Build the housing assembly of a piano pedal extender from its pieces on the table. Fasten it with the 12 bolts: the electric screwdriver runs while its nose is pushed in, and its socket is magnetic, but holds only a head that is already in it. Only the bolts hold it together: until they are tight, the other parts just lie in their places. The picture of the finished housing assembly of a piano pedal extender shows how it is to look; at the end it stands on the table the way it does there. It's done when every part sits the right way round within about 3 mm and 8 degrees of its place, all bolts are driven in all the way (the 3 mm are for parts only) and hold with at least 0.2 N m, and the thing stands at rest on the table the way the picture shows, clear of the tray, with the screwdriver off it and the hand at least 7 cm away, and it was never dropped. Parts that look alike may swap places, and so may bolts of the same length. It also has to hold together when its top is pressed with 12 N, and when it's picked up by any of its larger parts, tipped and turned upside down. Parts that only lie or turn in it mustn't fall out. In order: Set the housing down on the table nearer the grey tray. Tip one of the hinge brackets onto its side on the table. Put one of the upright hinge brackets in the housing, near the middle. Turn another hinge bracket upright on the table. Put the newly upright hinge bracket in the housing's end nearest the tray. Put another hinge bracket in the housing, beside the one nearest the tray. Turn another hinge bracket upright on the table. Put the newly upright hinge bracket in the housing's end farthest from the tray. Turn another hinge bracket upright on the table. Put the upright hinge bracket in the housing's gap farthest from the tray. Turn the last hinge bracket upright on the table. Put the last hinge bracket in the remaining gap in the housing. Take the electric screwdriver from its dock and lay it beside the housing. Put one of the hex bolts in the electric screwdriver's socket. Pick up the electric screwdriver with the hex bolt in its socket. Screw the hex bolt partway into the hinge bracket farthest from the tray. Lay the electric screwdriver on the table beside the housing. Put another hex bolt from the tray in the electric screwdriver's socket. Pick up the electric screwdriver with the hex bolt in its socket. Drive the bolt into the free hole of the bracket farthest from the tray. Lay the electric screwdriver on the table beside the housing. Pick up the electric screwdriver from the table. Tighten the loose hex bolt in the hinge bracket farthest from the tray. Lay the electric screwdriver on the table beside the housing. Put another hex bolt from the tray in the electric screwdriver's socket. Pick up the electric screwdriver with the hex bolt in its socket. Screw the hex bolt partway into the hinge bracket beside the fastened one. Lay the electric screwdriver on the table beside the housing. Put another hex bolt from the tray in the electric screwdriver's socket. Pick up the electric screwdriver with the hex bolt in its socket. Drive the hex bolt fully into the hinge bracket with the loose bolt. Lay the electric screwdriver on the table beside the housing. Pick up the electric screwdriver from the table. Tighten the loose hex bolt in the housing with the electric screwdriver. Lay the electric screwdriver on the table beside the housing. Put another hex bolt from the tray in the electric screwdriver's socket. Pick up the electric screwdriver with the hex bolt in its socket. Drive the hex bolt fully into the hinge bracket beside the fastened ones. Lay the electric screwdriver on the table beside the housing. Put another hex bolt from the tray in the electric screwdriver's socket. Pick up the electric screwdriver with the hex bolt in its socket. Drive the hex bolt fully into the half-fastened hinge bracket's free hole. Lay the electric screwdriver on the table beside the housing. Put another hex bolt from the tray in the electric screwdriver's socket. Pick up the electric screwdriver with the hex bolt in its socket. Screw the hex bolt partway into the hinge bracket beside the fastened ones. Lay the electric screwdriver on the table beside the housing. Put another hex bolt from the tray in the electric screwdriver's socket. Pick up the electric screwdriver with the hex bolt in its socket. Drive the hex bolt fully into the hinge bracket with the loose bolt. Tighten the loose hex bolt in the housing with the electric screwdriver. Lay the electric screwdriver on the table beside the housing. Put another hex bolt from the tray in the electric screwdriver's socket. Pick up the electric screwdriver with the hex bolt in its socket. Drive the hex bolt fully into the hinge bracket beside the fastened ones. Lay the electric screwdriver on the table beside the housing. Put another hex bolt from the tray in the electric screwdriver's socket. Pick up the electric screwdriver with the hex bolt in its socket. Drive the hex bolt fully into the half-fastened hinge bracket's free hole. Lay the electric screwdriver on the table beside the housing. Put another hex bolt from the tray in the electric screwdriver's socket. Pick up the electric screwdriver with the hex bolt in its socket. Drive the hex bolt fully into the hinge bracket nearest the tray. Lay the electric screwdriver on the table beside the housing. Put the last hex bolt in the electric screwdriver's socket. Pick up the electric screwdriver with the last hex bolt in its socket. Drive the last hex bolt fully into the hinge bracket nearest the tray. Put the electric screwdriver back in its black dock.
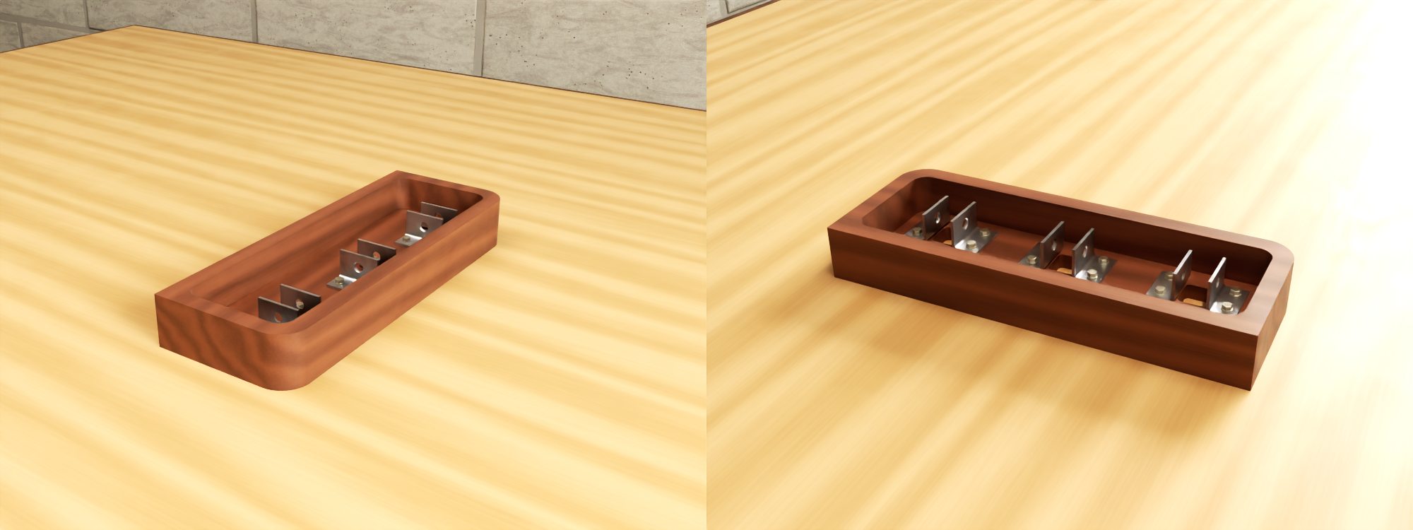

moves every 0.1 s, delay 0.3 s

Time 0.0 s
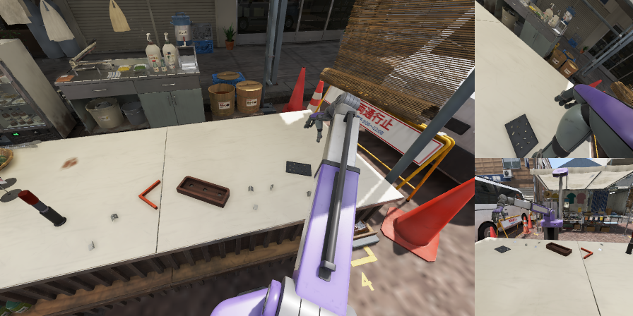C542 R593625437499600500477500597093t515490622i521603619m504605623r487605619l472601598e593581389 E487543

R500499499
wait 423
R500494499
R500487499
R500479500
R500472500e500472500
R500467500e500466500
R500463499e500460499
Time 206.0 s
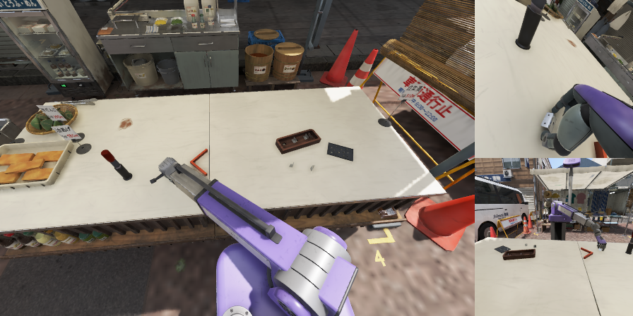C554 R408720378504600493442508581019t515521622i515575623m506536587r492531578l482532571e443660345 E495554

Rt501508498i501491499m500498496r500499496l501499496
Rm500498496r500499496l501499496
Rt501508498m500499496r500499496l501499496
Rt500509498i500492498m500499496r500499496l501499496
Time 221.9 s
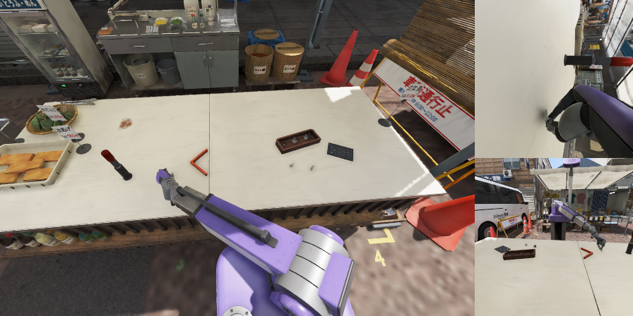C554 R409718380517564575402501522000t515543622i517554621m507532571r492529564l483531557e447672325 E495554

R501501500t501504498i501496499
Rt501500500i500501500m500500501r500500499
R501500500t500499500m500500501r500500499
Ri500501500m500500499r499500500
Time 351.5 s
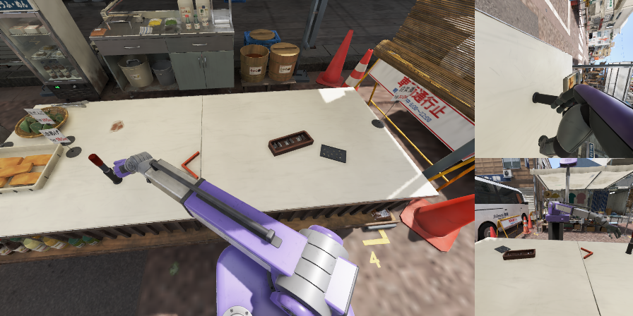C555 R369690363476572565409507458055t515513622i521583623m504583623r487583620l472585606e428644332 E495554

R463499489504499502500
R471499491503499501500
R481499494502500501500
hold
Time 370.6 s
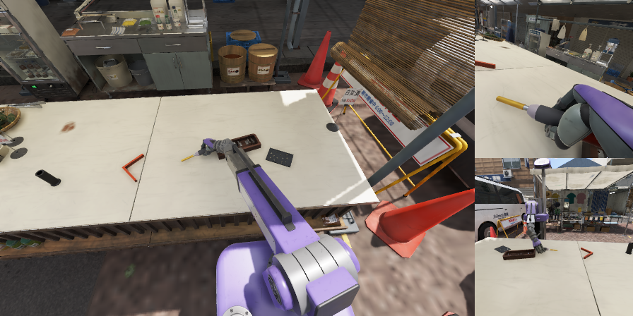C554 R449715415454589497456480588011t514535621i521561622m504560622r487557620l472559608e495668372 E495554

R501504499t502509497i499494499
R501502499t501503499i500498500l500501500
Rt500499500i500501500l500502500
Rm500501500r500501500l500501500
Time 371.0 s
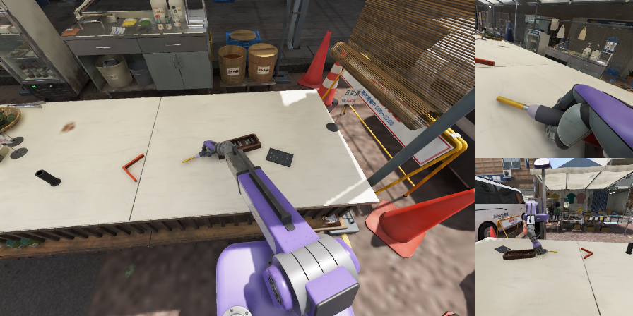C554 R449719415454589497457480588011t514534621i521561622m504560622r487557620l472558608e495671372 E495554

Rt500499500i500501500m500502500r500502500
Rt500499500l500502500
Rt500498500i500502500m500502500r500504500l500503500
Rr500503500
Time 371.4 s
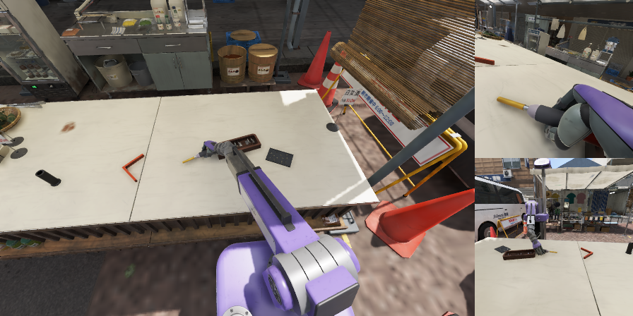C554 R449719416454589497457480588014t514533621i521563623m504560622r487557620l472560608e495671372 E495554

Rt500499500
Rt500496500i500505500m500504500r500505500l500505500
Rt501492500i500509500m500509501r500511500l500511500
Rt501490501i500510500m500511501l500512500
Rt501492501m500509501r500509500
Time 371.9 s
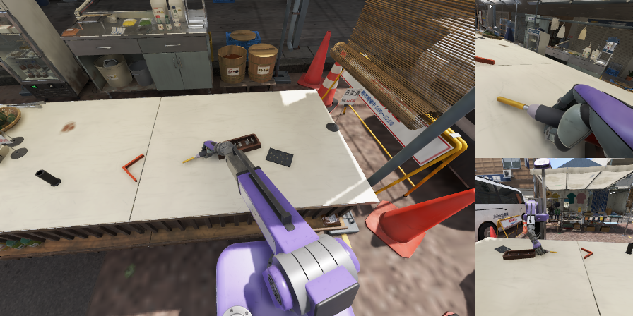C554 R449719416454589497457480588017t514531621i521564623m504562622r487561620l473563608e495671372 E495554

Rr500506500l500506499
hold
hold
hold
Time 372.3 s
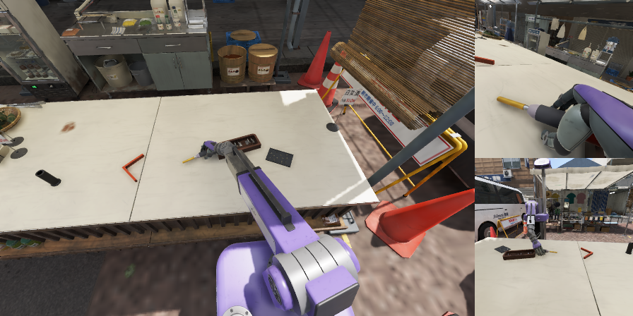C554 R449719416454589497457480588038t515521622i521575623m504574623r487573620l473575608e495671372 E495554

Rt500495500i500504500m500504500r500504500l499503499
R501499499t500490500i500507500m500508500r500507500l499506499
Rt500489500m500507500
Rt500490500
Rt499493500
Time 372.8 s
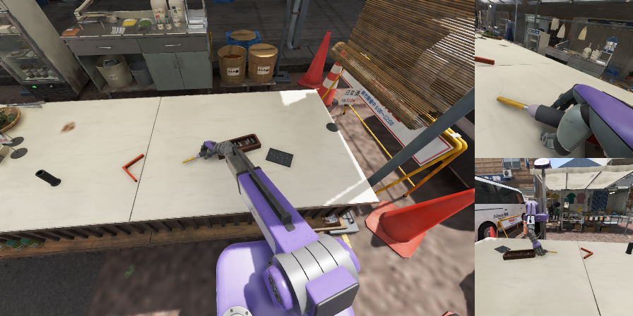C554 R449719416454589497457480588042t515520622i521577623m504576623r487577620l473579607e495671372 E495554

Rt499494500
hold
Rt499496500
R501497498t498497500
R502492497t498498500
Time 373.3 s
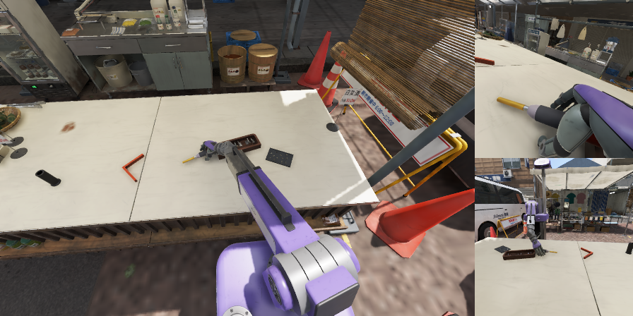C554 R449719416454589497457480588056t516511622i521582623m504582623r487582620l472583606e495671372 E495554

R503483495t499500500
R504475493t500503500
R504468493t501504500
R503466494
R502474497
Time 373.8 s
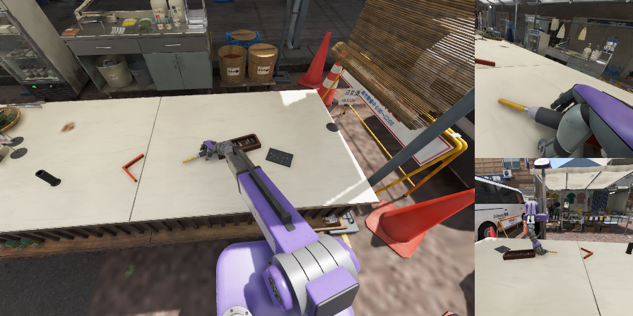C554 R450716415454589497457480588058t514509622i521582623m504582623r487582620l472583606e496669371 E495554

R501486498
hold
hold
R501499500
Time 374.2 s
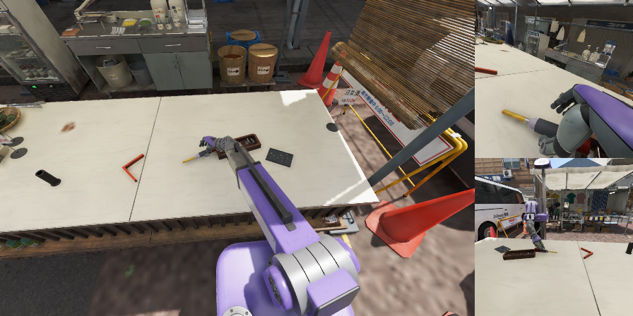C554 R450705413454589497457480588054t515513622i521582623m504582623r487582620l472583606e497659369 E495554

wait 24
Ri499501500m500499500
Rt500495501i498507499m500490498r500495499l500499500
Rt500487502i497514498m501473488r500481494l502486501
Rt500480501i496518496m502461473r502459478l506465493
Rt500482499i496515496m502468471r503459468l508457478
